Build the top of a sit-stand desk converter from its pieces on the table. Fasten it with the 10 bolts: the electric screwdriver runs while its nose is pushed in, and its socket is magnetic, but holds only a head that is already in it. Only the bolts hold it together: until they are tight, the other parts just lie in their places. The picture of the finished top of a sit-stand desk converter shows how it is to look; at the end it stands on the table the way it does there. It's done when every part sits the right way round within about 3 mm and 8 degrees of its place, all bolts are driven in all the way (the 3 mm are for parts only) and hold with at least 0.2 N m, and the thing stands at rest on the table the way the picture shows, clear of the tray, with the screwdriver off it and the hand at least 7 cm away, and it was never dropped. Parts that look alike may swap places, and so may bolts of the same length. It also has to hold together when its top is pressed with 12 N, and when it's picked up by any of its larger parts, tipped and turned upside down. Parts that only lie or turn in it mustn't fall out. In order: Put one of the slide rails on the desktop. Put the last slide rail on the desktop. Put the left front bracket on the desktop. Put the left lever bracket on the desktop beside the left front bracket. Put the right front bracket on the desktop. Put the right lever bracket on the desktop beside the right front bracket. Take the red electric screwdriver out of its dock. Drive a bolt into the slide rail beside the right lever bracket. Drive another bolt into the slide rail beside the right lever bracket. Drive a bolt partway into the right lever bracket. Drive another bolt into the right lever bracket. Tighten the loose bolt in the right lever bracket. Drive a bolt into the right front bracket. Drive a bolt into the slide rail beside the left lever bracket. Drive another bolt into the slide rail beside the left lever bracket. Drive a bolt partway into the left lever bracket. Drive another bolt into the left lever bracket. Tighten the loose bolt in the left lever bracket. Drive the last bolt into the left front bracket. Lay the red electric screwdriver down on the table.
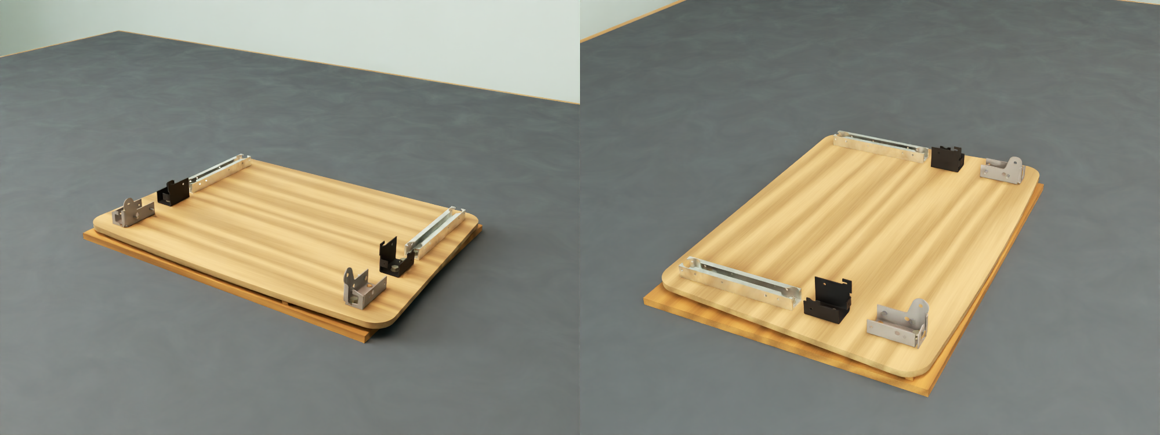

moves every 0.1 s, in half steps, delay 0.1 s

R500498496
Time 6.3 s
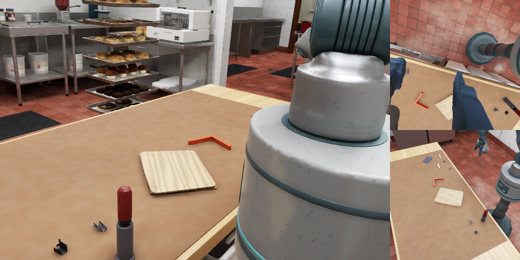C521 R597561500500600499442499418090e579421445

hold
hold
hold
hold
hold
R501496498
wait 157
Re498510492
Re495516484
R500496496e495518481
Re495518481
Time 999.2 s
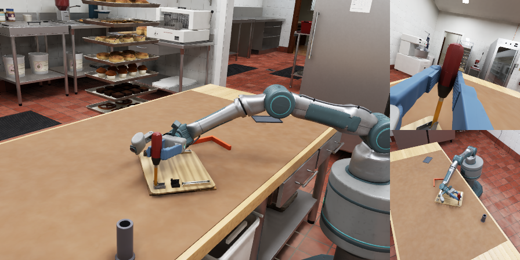C521 R471616497466486407406500535030e580585556

R504504500
hold
hold
hold
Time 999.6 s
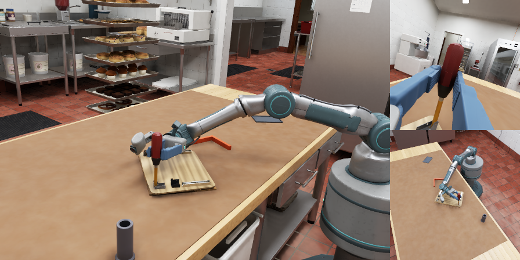C521 R471617497466486407406500535030e580585556

hold
hold
hold
hold
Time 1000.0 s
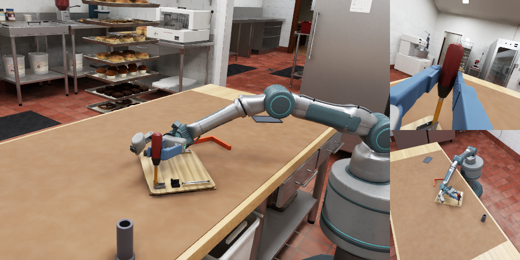C521 R471617497466486407406500535030e580585556

hold
R503504499
hold
hold
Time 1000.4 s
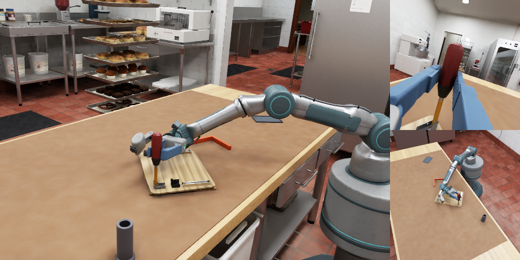C521 R471617497466486407406500535030e580585556

hold
hold
hold
R504504500
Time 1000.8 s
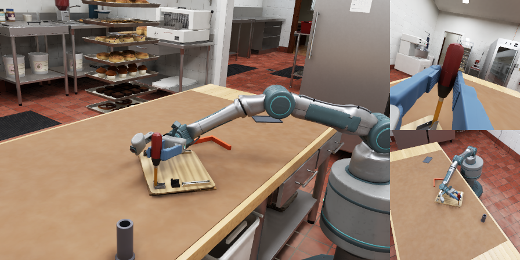C521 R471617497466486407406500535030e580585556

hold
hold
hold
hold
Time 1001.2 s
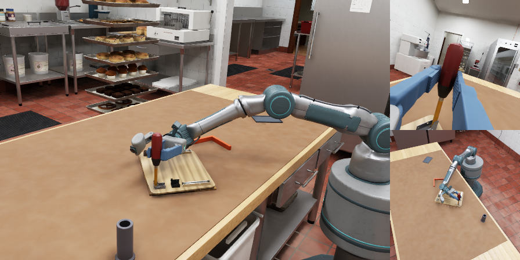C521 R471617497466486407406500535030e580585556

hold
hold
hold
hold
